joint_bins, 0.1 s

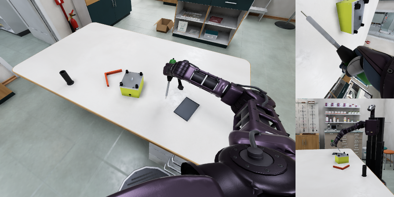R joints 44 56 -53 99 26 -57 -25, 583 -329 918, 45 -67 -59, 67 69 -28, 0, tips 11 38 99, 17 35 102, 5 27 99, -10 38 102, -24 41 91. Torso joints 685. Base. Head -18 54. Camera 121 -26 1396, 56 -18 -81, -31 -95 0

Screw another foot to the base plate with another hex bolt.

131 122 127 126 119 133 126 0 128 128 128 128 128 128 128 128 128 128 128 128 128 128 128 128 128 128 128 128 128
